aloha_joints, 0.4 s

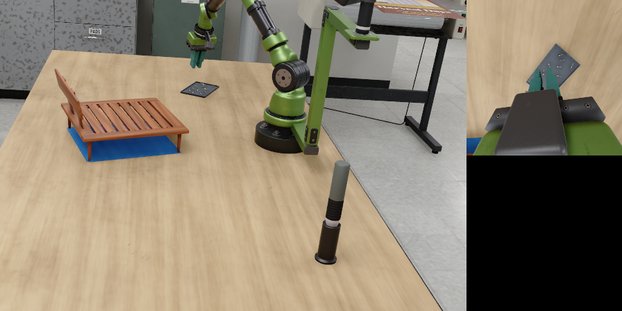R joints 43 38 -29 88 12 48 -25, 243 -483 97, 11 -28 -95, -92 -38 0, 12. Camera 432 1802 748, -14 -90 -40, -99 11 10
[0.742, 0.671, -0.506, 1.541, 0.216, 0.843, -0.435, 0.13]

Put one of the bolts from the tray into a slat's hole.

[0.585, 0.697, -0.665, 1.602, 0.244, 0.741, -0.080, 0.13]
